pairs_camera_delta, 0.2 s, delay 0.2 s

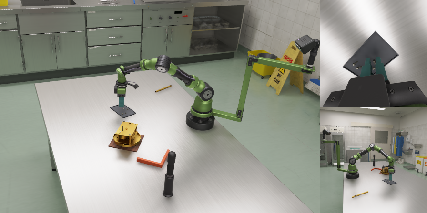R -239 -17 2089, -7 86 50, -7 -50 86, 14. Camera 1079, 7 -87 -50

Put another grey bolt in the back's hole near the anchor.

position x=+0 y=+14 z=+6 rotation rx=+0.3 ry=-3.2 rz=-1.8
